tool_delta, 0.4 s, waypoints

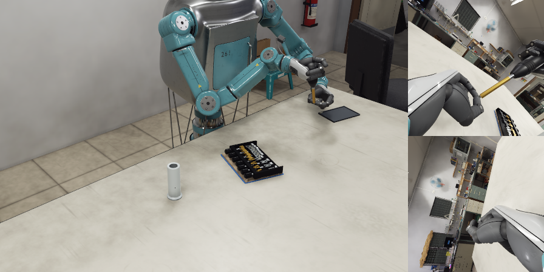R 428 506 1428, 95 -27 -13, 0 42 -91, 0, tips 36 63 103, 19 34 72, 5 34 71. L 413 694 1513, -69 15 -70, -72 -5 70, 0, tips 18 -41 105, 19 -53 107, 7 -45 62. Base. Camera 823, 0 48 88, 100 0 0

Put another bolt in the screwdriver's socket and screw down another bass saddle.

R500500500500500500500t498503499i502510484m501510485 L500499502t501493495i501506497m500501501
